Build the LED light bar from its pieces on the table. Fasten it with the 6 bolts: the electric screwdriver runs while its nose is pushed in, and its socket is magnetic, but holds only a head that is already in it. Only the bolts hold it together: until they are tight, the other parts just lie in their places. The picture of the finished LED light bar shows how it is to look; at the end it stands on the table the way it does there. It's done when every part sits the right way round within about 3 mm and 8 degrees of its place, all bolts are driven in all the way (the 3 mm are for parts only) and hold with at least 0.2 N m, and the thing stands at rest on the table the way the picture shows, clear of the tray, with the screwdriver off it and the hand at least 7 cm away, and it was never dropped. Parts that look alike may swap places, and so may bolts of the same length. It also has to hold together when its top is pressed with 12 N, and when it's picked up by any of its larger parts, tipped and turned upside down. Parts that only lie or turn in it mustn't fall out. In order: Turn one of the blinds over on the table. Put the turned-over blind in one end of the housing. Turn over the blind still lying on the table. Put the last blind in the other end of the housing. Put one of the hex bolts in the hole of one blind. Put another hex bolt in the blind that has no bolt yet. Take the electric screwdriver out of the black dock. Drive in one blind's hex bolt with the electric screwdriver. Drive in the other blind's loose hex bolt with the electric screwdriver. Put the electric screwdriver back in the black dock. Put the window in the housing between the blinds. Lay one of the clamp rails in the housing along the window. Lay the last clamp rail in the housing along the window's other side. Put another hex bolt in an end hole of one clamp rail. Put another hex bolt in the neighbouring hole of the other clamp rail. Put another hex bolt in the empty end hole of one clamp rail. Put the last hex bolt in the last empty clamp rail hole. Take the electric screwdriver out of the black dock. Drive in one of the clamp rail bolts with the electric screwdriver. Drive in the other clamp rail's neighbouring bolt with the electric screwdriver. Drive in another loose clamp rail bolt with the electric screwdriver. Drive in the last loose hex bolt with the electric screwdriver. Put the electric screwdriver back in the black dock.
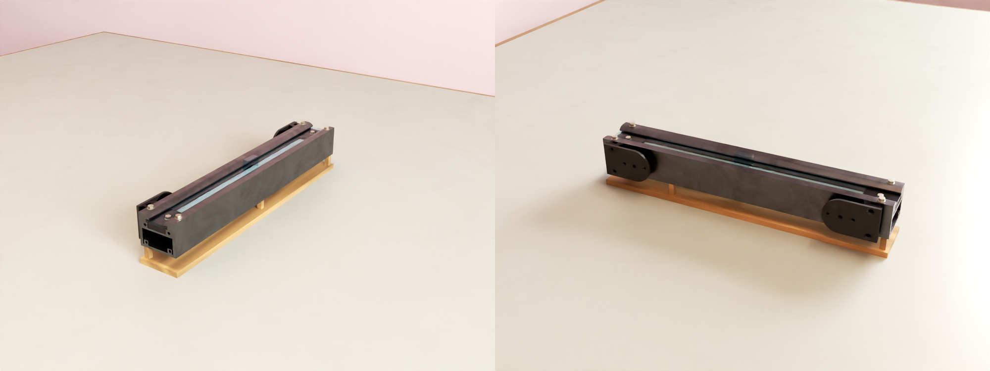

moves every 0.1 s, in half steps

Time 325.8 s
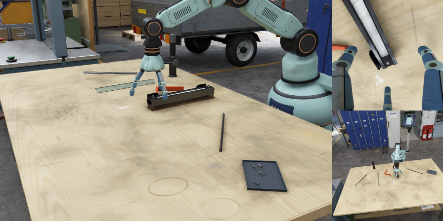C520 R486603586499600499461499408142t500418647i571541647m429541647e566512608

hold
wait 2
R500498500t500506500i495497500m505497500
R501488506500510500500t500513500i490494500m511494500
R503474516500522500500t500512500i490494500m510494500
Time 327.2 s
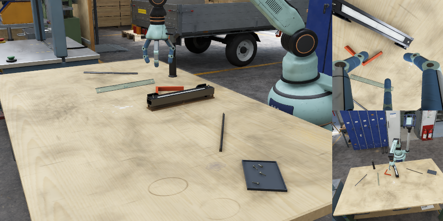C520 R491575611499600499409498460084t500445647i541524647m459524647e576496619

R516436587502550499500t500509500i496498500m504497500
R517440591500548500500t500508500i496498500m504498500
R516446593500548500500t500511500
R516450593501548497500t500506499i489493498m511493498
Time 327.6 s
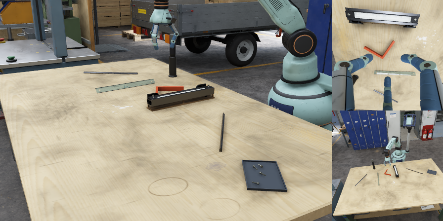C520 R495563631498600499400498496069t500456647i536521647m464521647e581490626

R518454592501548497500t500516496i476486492m524486492
R519458594502550499500t500502500i501501500m499501500
R520464596500548500500i508505502
R519468601500548500500
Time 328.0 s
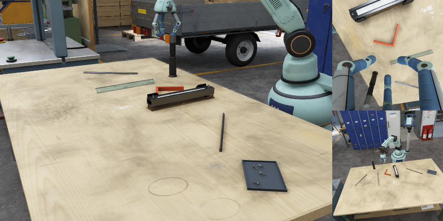C520 R499554652498600499405499532060t500460646i532518646m468519646e584487633

R517474599502548499500m494503501
R517480599502548499500
R519482599502548499500
R520482602502550499500
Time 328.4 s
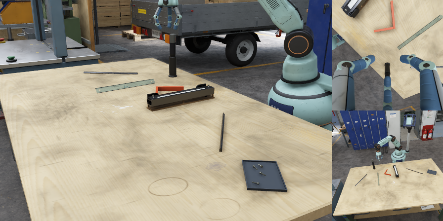C520 R503549674499600500424499565065t500459647i535520647m465520647e584488642

R518490601500548500500
R517500604500548500500
R518508603502548499500
R519510601502548499500
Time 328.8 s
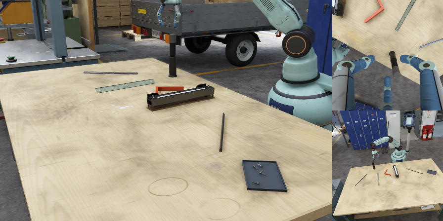C520 R507549697499600500453500588065t500459647i535520647m465520647e582492652

R519512590502548499500
R518514577502548499500
R515518565502550499500
R510520552501546502500
